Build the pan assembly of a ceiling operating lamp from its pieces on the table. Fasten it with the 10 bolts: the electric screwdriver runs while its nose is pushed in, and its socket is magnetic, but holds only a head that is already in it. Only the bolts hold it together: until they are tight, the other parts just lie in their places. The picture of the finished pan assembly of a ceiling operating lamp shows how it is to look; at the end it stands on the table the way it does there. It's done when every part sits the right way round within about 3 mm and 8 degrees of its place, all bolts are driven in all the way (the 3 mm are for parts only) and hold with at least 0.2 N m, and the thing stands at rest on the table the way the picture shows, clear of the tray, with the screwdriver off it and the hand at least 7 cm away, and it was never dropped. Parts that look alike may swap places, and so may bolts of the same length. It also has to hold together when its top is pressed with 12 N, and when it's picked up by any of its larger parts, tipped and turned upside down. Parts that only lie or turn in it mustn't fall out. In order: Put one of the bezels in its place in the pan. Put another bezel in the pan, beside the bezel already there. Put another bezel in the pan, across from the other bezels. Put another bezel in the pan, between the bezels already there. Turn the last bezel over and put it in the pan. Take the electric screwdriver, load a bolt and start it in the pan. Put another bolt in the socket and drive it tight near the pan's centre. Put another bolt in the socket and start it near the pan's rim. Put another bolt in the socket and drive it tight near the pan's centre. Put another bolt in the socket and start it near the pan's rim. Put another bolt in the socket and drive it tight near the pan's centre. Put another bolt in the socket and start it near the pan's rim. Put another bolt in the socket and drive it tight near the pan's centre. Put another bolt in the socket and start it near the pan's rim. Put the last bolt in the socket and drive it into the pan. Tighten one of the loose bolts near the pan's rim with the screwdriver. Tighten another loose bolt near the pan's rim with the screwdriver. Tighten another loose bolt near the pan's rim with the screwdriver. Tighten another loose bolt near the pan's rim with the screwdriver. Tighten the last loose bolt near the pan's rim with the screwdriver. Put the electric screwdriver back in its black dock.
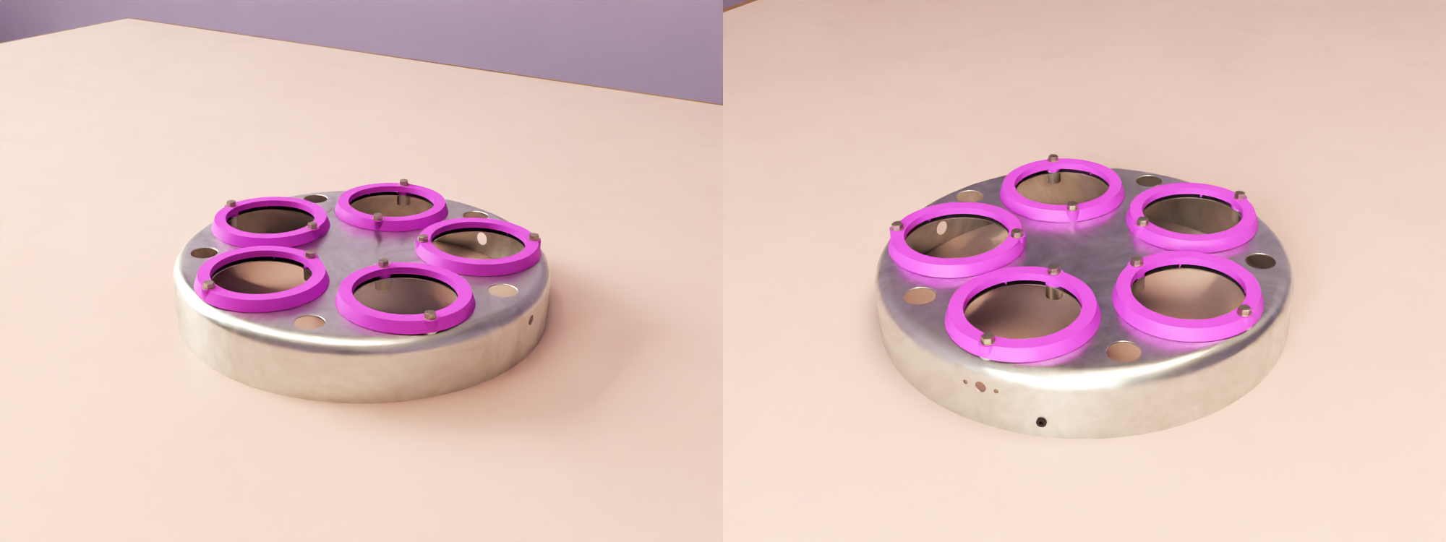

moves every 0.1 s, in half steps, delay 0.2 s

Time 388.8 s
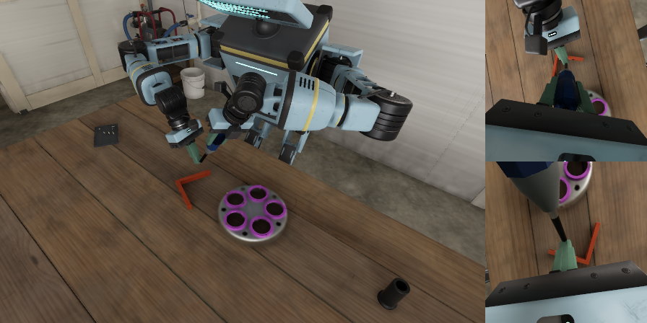C541 R469647414535590476444500417000e405591491 L484617404459587528586526544033e583576382

hold
hold
hold
hold
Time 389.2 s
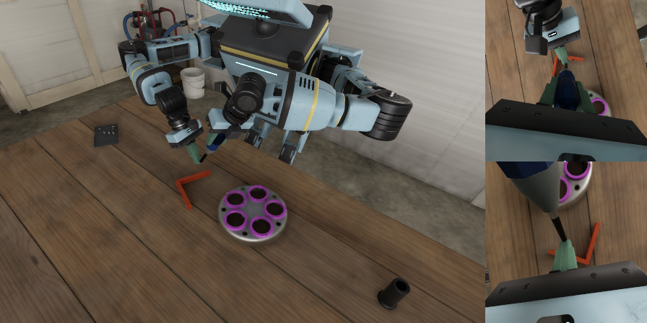C541 R469647414535591476444500417000e405591491 L484617404459587528586526544033e583576382

hold
hold
L500500500
L500498500
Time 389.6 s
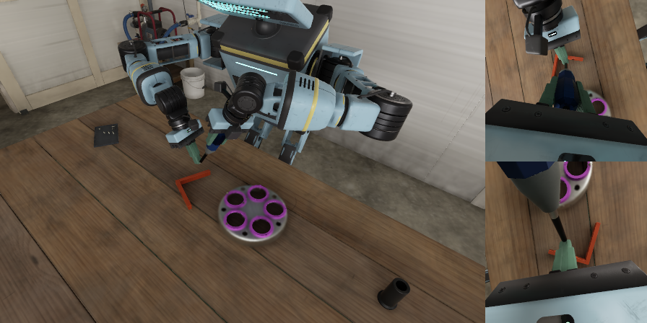C541 R469647414535591476444500417000e405591491 L484617404459587528586526544033e583576382

L500498500
hold
hold
hold
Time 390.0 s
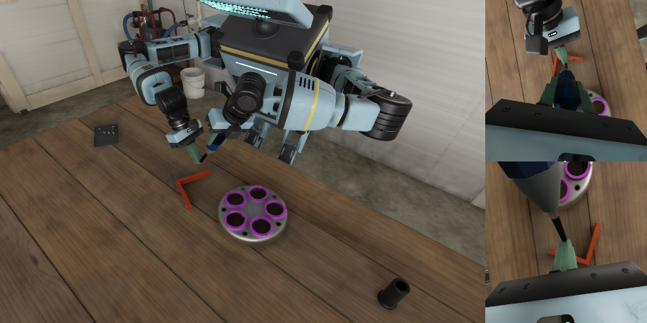C541 R469647414535591476444500417000e405591491 L484617404459587528586526544033e582576382

hold
hold
hold
hold
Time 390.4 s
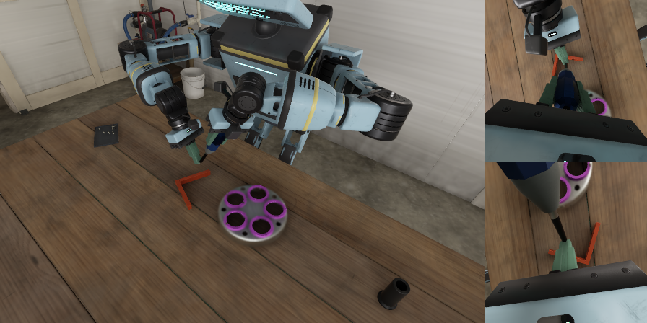C541 R469647414535590476444500417000e405591491 L484617404459587528586526544033e583576382

hold
hold
R500500500500500500514
R500500500500500500510
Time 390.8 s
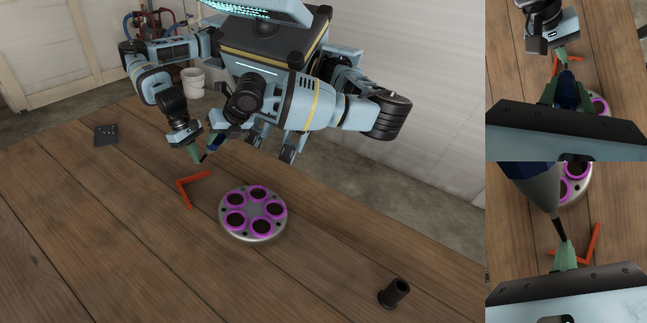C541 R469647414535591476444500417000e405591490 L484617404459587528586526544033e583576382

hold
hold
hold
R497494503 L502494499
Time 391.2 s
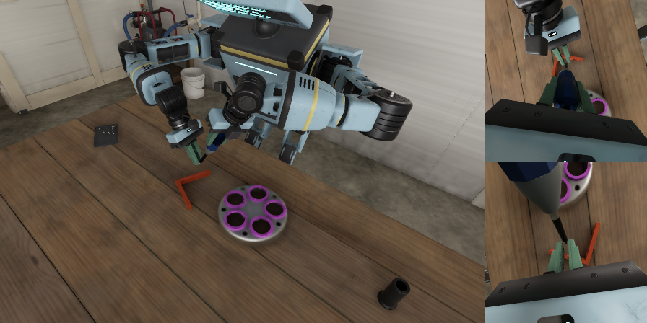C541 R469647414535591476444500417010e405591490 L484617404459587528586526544033e583576382

R492488506 L508492492499500498500e504488501
R482482512 L517494482493504494500
R470484519502502501500 L528498472490506489500
R455490532505504503500 L540508459486508484500
R440488540505504505500 L550508445478512480500
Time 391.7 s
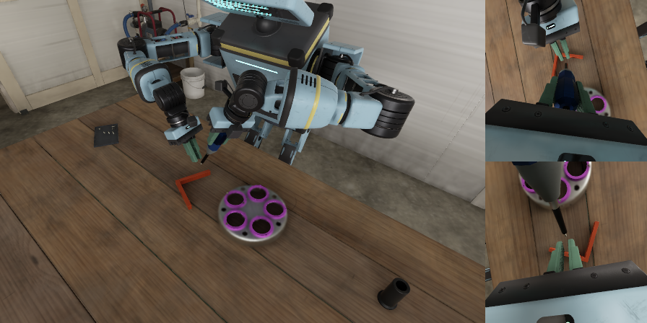C541 R467644415535591476444499417010e404588492 L485616402461588526587526543033e583574383

R427500549507504506500 L558516435474514473500
R417510555507506506500 L559522433473516470500e499482504
R411516557509506506500 L553528439477516471500
R410518561509506506500 L544528450481514477500
